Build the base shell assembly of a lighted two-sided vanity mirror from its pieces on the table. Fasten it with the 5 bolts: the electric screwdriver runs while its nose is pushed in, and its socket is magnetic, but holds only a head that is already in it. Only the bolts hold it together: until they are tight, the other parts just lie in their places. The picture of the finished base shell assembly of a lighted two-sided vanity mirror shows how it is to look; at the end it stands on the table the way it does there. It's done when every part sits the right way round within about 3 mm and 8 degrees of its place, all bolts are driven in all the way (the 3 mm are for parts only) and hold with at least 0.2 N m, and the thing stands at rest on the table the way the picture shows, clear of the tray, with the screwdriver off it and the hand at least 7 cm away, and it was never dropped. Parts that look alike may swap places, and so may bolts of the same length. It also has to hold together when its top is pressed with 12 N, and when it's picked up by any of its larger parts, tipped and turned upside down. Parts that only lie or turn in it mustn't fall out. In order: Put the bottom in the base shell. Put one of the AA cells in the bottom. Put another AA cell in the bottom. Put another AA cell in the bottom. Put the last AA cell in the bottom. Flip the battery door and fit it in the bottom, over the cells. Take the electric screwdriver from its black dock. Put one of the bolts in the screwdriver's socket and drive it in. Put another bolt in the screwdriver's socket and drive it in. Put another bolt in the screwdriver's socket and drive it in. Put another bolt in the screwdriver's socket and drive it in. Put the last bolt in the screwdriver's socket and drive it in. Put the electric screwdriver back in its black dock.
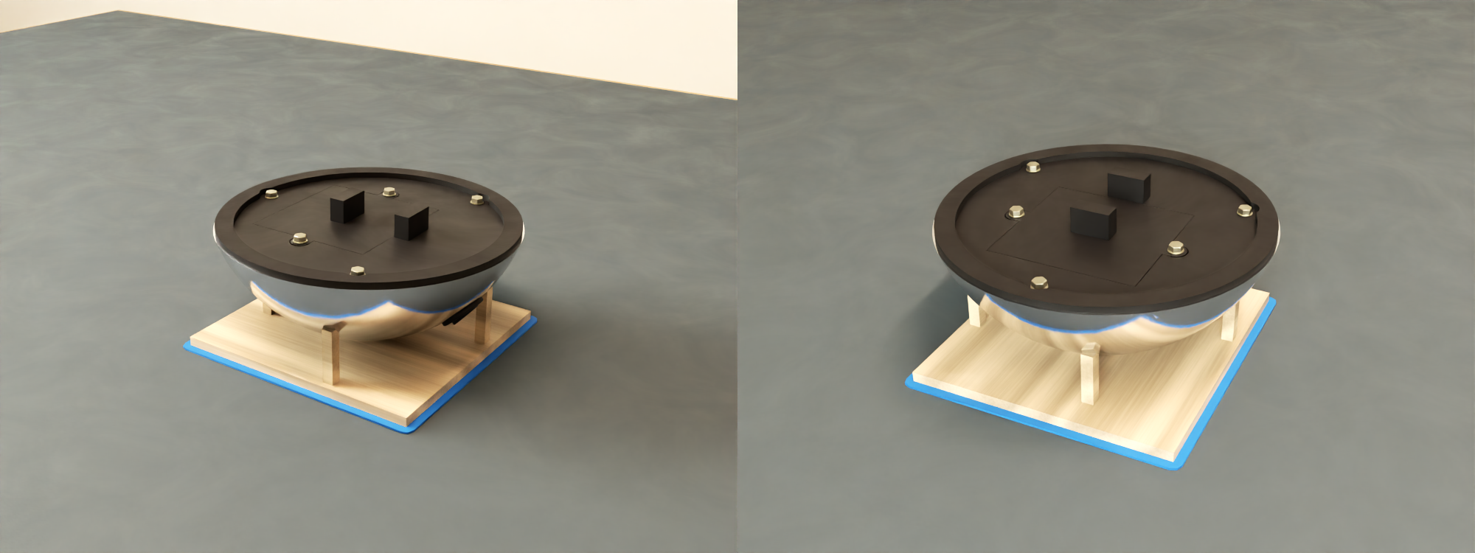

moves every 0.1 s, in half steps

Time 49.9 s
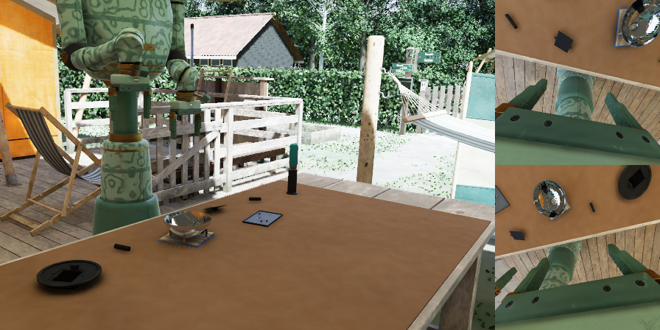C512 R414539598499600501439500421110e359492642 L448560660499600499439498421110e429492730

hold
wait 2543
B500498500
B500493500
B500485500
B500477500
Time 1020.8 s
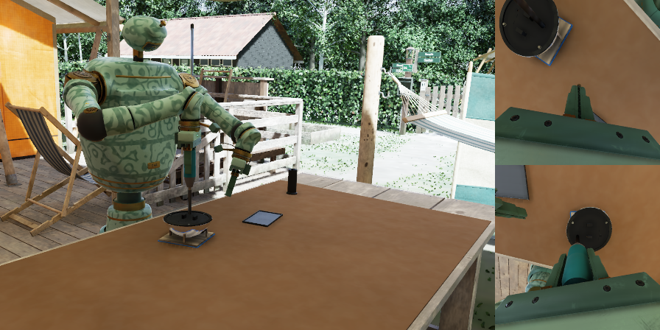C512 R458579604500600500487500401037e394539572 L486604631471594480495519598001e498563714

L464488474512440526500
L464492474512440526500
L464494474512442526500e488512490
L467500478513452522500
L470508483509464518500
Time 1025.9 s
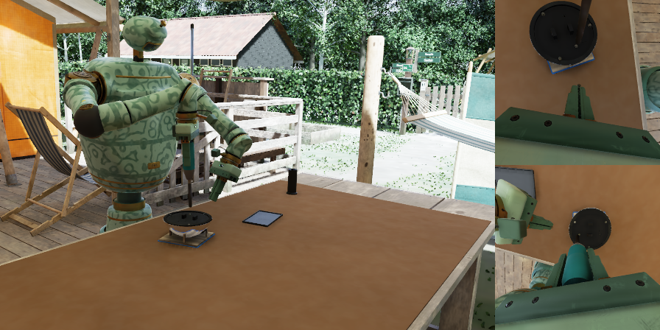C512 R457572604506600505487505401037e391537570 L474606622461588472441499580001e494566710

R478486488526500468500
R472494487531500463500
R472502487533500459500
R473510489534500457500e385580523
R477518492531500459500
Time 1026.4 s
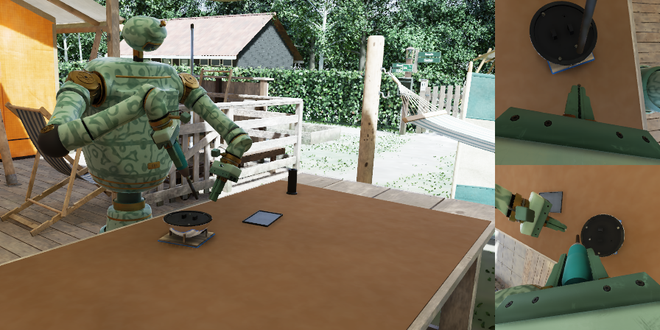C512 R451572601538587531495536407037e365554570 L474606622461588472441499580001e494566710

R479522494531502459500
R482524497531502461500
R486524498526500466500
R494522501518500475500
R499516504511500486500
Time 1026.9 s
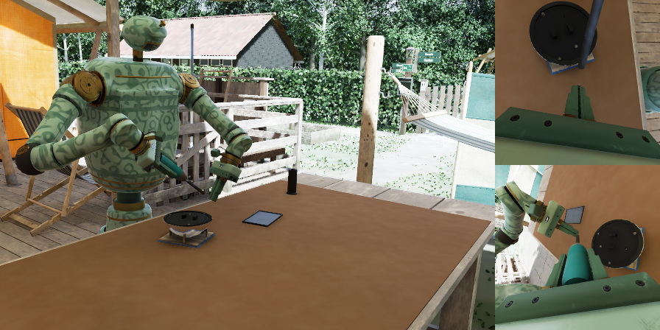C512 R447578600563561549509556418037e345568582 L474606622461588473441499580001e494566710

R501508504505500495500
hold
R500498502500500498500
hold
hold
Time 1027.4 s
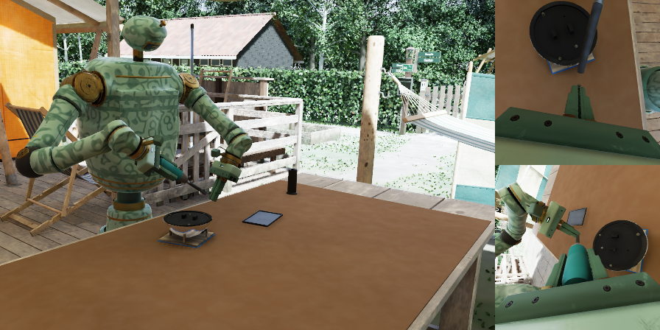C512 R447579601564558550511558419037e344570584 L474606622461588473441499580001e494566710

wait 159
R500498502
R501502504
R505508509e506514511
R508514513
R510514516
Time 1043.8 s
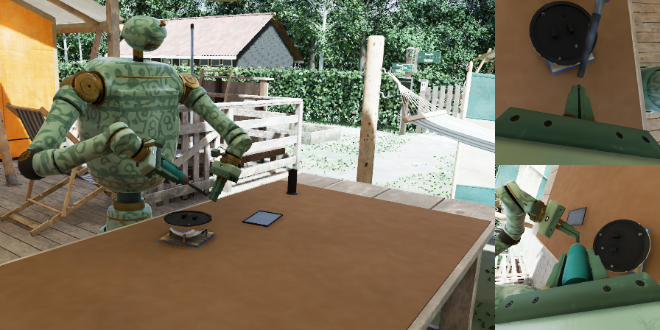C512 R448581602564558550511558419037e345572586 L474606622461588473441499580001e493566710

R510512514
R509510510 L500496502
R507508507
R505504507
R507504507
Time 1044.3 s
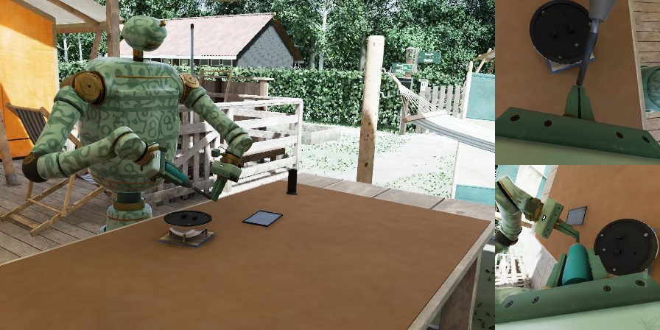C512 R451584605564558550511558419037e347574588 L474606622461588473440499580001e494566710

R507504509
R507506507
R505504507
R505502507
L492494497497500504500
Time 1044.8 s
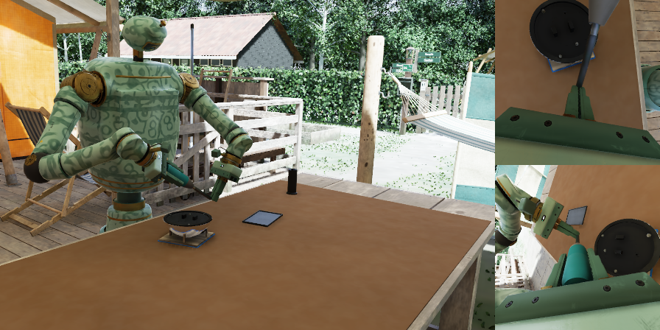C512 R452585605564558550511558419037e348575588 L475606622462588473440499580001e494566710

hold
R502500502
R498498500
R496496499
hold
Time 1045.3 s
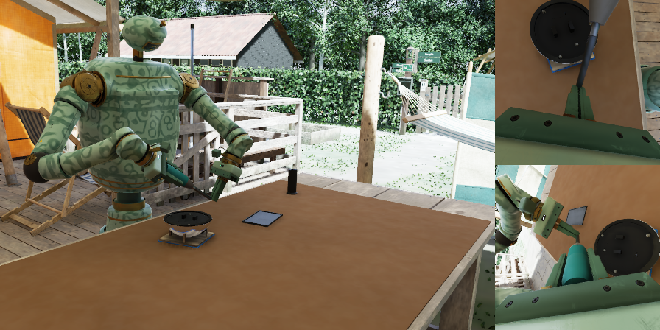C512 R451585605564558550511558419037e347575588 L474606622461588473440498580001e494566710

R500498502
R500498502
hold
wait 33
L496498499500500500514
L496498499500500500510
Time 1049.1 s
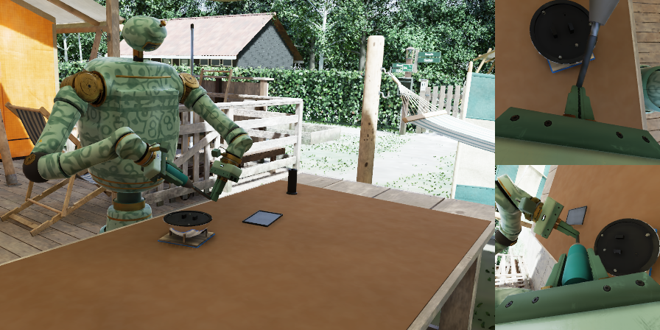C512 R451585605564558550511558419037e347574588 L474606622461588473440498580007e494566710

hold
L498500500
R498496500
R494494497
R489488492
